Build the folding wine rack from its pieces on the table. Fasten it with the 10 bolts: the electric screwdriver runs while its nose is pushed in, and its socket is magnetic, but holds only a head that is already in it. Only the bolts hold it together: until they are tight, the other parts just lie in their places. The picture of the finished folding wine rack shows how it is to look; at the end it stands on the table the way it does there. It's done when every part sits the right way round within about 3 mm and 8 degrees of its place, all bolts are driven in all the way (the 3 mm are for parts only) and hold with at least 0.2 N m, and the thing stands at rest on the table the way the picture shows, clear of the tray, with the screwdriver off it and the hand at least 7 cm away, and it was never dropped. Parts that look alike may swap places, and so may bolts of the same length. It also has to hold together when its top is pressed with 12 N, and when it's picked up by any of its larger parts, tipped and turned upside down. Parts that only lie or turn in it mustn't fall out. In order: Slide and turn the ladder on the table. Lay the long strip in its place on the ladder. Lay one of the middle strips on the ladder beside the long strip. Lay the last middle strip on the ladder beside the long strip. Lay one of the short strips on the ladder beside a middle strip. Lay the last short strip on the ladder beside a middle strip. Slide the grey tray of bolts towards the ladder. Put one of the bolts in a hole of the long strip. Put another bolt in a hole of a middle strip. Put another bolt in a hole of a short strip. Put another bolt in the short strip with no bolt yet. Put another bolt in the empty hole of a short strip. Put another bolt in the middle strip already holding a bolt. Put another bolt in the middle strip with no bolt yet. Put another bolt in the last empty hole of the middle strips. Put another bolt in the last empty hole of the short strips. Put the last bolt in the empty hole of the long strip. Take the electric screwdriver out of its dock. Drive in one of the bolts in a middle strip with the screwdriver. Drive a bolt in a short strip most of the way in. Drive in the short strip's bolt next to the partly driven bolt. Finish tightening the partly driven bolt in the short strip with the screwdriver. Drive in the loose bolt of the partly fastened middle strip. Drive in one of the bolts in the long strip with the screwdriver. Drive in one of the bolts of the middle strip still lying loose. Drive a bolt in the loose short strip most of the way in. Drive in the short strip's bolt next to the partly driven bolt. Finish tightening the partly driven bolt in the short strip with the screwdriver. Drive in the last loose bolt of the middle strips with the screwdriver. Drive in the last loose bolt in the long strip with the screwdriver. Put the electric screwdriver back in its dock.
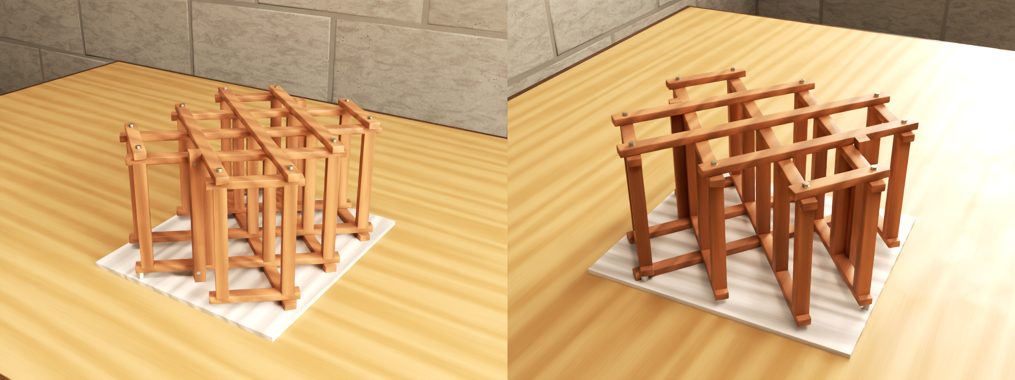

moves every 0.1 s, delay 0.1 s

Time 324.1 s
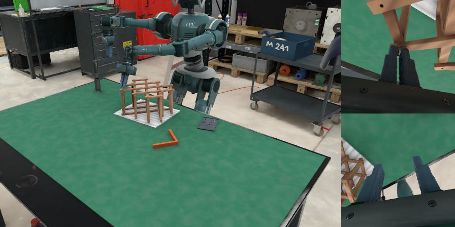C527 R398636728499600499452500588046e408595802 L428665657479588457594506467006e511607661

L499501500
hold
hold
hold
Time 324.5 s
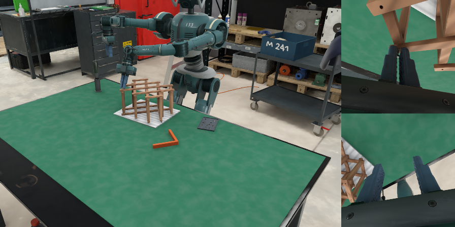C527 R399636728499600499452500588046e408595802 L428666657480588457594506468006e511608661

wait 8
L500500500500500501507
hold
L500500499500500500515
L499500499500500500504
hold
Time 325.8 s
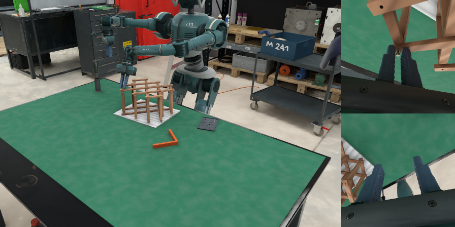C527 R398636728499600499452500588046e408595802 L427666657479588457594507468019e511608661

L500499501500500500493
L501497501500500500509
L500493500
L500491499500500500504
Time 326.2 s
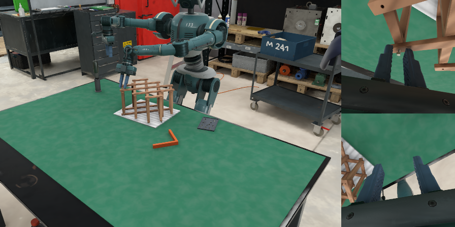C527 R398636728499600499452500588046e408595802 L427665657479588457594507467020e511607661

L500492500
L500495500
L500498500
hold
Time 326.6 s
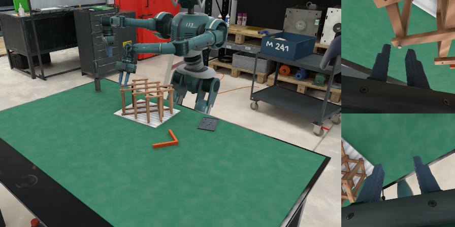C527 R398636728499600499452500588046e408595802 L427662657479588457594507467024e511606660

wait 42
L504499499501499499500
L512498498503498499500
L523497496505497498500
L535496493508496497500
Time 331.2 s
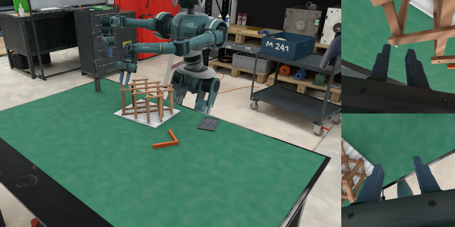C527 R398636728499600499452500588046e408595802 L431661657481589459595507469024e515606656

L544496493511495497500
L548496493512494496500e537499470
L549495493513493496500
L550493492513493496500
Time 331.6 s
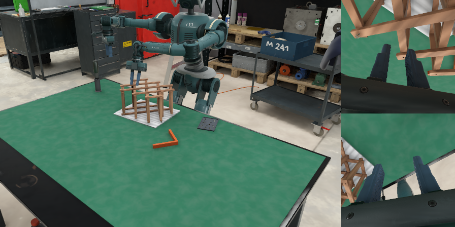C527 R399637728499600499452500588046e408596802 L450659654488595473597506478024e531606643

L550493492513493497500
L550494492513493497500
L550496492513494497500e547501485
L550498492514494497500
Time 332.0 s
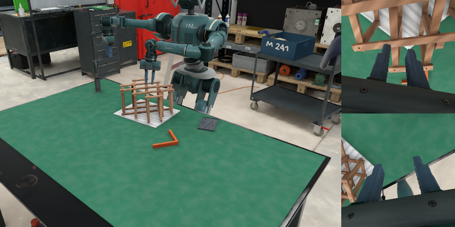C527 R398636727499600499452500588046e408595802 L472656651493599491599506489024e551607635

L549499492514493498500
L549500493513494498500
L549499493513494498500
L548500492513494499500
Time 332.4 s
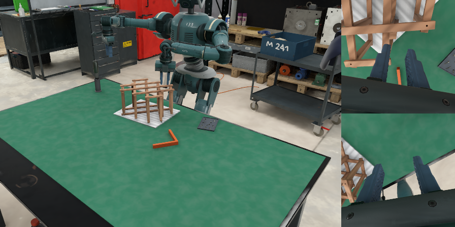C527 R398637728499600499452500588046e408595802 L494655648495599510600505500024e574609633

L547502492513494499500
L545506493514494499500
L542514493514494500500
L538523493513494501500
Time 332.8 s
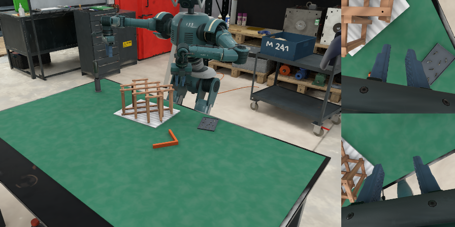C527 R398636728499600499452500588046e408595802 L514657645493595530599504510024e595610637

L535530494513494501500
L532534495513494501500
L531535496512494501500
L531535495512494501500
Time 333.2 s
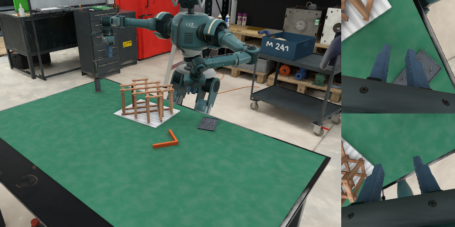C527 R398636728499600499452500588046e408595802 L528668643489588546598503519024e605611642

L532535495512494502500
L532534496512494502500e509503506
L531534496512494503500
L531534495512494503500
